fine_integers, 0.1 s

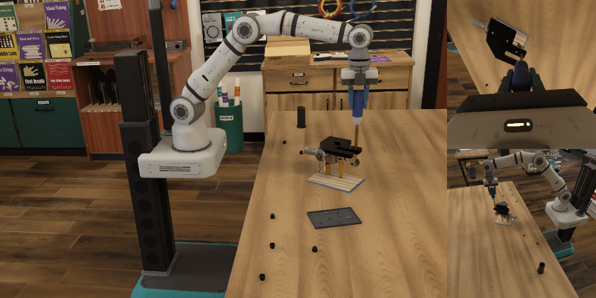R 687 -137 305, 0 0 -100, 100 -1 0, 34. Base. Camera 529 -1617 758, -19 91 -38, 98 18 -7
68707,-13678,30536,22319,22100,26,3402,0,0,0

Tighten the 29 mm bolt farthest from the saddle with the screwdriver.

68655,-13654,30540,22354,22122,25,36,0,0,0
